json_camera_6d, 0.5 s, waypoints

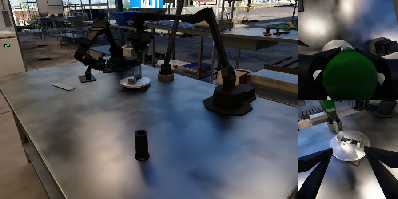R -190 -167 1197, 88 34 32, 17 41 -90, 64. L -59 -276 1231, -8 74 67, 94 -16 29, 30. Camera 438, -3 -92 -40
{"right": {"position": [-0.190, -0.167, 1.197], "rotation": [0.436, -0.848, -0.300, 0.172, 0.406, -0.897], "gripper": 0.064}, "left": {"position": [-0.059, -0.276, 1.231], "rotation": [-0.324, -0.658, 0.680, 0.943, -0.161, 0.292], "gripper": 0.030}}

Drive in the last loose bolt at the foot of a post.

{"right": {"position": [-0.190, -0.167, 1.197], "rotation": [0.438, -0.848, -0.299, 0.172, 0.405, -0.898], "gripper": 0.064}, "left": {"position": [-0.059, -0.274, 1.233], "rotation": [-0.324, -0.657, 0.681, 0.943, -0.162, 0.292], "gripper": 0.019}}
